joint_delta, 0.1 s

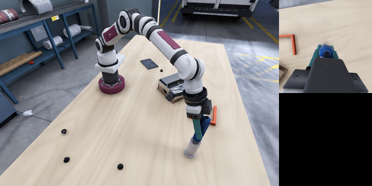R joints 34 51 60 -6 57 -38, 522 -319 161, 36 -11 -93, -27 -96 1, 29. Camera 400 -648 591, -23 71 -66, 95 30 0

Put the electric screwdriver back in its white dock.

R500499501500499500471
